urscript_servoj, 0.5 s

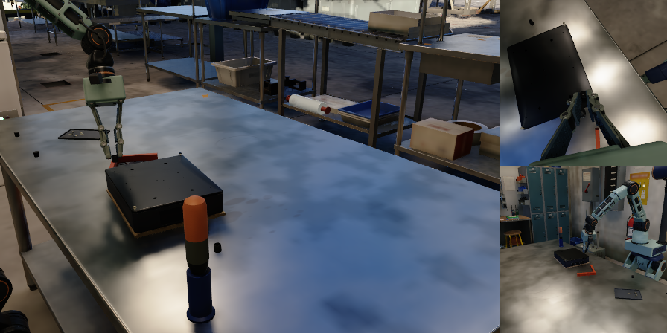R joints -12 32 -28 106 -14 47 103, 468 -192 115, -12 -41 -91, -97 25 1, 14. Torso joints 282. Base. Camera 83 -1298 532, 55 74 -38, 80 -59 -1
servoj([-0.2135, 0.5578, -0.4833, 1.8532, -0.2509, 0.8262, 1.7913])
rq_move(229)
set_torso([0.282])
set_base([0.000, 0.000, 0.0000])

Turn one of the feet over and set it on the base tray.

servoj([-0.2128, 0.5903, -0.4787, 1.8773, -0.2434, 0.7735, 1.8065])
rq_move(239)
